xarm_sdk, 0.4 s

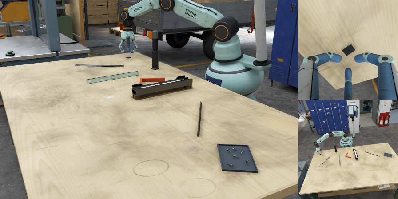R 296 -598 36, 1 -1 -100, 57 -82 1, 36, tips 0 -26 133, 22 13 132, -22 13 132. Base. Camera 1171 1424 489, -43 -84 -34, -89 46 -1
arm.set_servo_cartesian([296.4, -598.1, 35.5, 179.3, -0.2, 35.1])
arm.set_gripper_position(213)
arm.move_thumb(0.0, -26.2, 132.8)
arm.move_index(22.2, 12.7, 132.3)
arm.move_middle(-22.1, 12.8, 132.5)
base.move(0.0, 0.0, 0.0)

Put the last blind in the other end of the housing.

arm.set_servo_cartesian([295.6, -594.4, 30.6, 179.4, -0.2, 22.6])
arm.move_thumb(0.0, -25.5, 132.4)
arm.move_index(22.4, 12.8, 132.4)
arm.move_middle(-21.5, 12.9, 133.1)
base.move(-0.1, 0.1, 0.0)
